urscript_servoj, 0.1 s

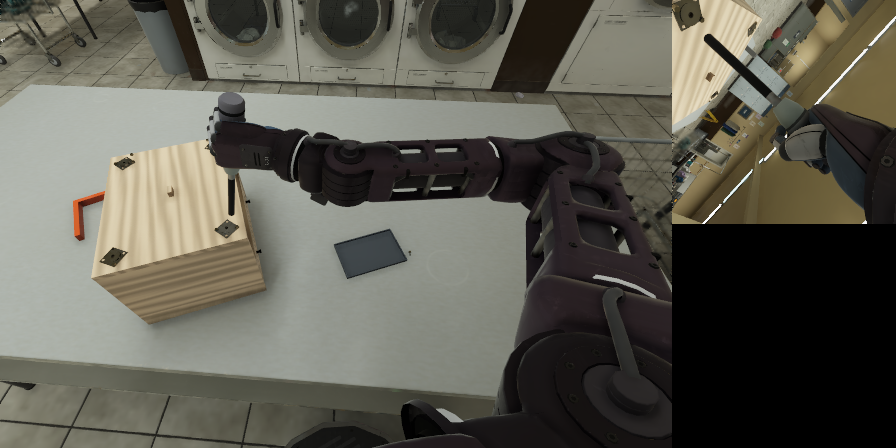R joints 71 57 -79 128 -15 -28 5, 537 -60 369, 100 8 2, -9 99 8, 0, tips 29 53 86, 16 30 59, 5 29 59, -8 26 55, -18 25 54. Torso joints 676. Base. Head -26 51. Camera 119 -36 631, 56 -27 -78, -44 -90 0
servoj([1.2342, 0.9933, -1.3801, 2.2316, -0.2648, -0.4880, 0.0908])
rq_move(255)
set_thumb([0.029, 0.053, 0.086])
set_index([0.016, 0.030, 0.059])
set_middle([0.005, 0.029, 0.059])
set_ring([-0.008, 0.026, 0.055])
set_little([-0.018, 0.025, 0.054])
set_torso([0.676])
set_base([0.000, 0.000, 0.0000])
set_head([-0.4503, 0.8974])

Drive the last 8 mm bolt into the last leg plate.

servoj([0.9761, 1.1286, -1.1579, 2.2547, -0.4994, -0.3295, 0.2756])
set_thumb([0.028, 0.056, 0.085])
set_index([0.018, 0.039, 0.046])
set_middle([0.004, 0.039, 0.051])
set_ring([-0.009, 0.036, 0.045])
set_little([-0.018, 0.033, 0.040])
set_base([0.000, 0.000, 0.0002])
set_head([-0.4484, 0.8970])
